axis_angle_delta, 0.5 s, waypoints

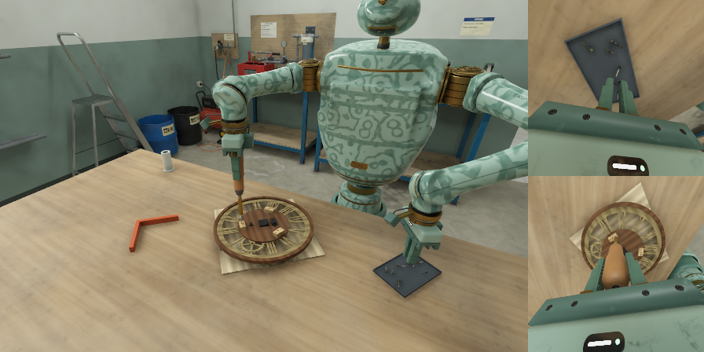R 555 -248 217, 0 1 -100, -92 -40 0, 35. L 456 215 42, 1 0 -100, -88 -48 -1, 12. Base. Camera 1099 160 578, -75 -45 -49, -51 86 -1

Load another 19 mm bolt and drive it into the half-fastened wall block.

right position: -0.1 0.1 -0.7; rotation: 0.38 -0.92 0.09 0.1; gripper: 2.4
left position: 0.0 0.0 0.0
base: 0.0 0.0 0.0
